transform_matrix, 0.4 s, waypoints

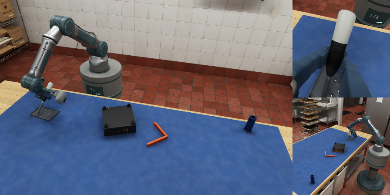R 504 -141 64, -57 -18 -80, -5 98 -18, 26. Base. Camera 1429 695 884, -79 -17 -59, -23 97 3
matrix: -0.821 -0.050 -0.569 0.504 0.063 0.982 -0.177 -0.141 0.568 -0.181 -0.803 0.064; gripper: 0.026
base: 0.000 0.000 0.000

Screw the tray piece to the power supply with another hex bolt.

matrix: -0.878 -0.041 -0.477 0.500 0.057 0.980 -0.189 -0.142 0.476 -0.193 -0.858 0.054; gripper: 0.000
base: 0.000 -0.001 0.000
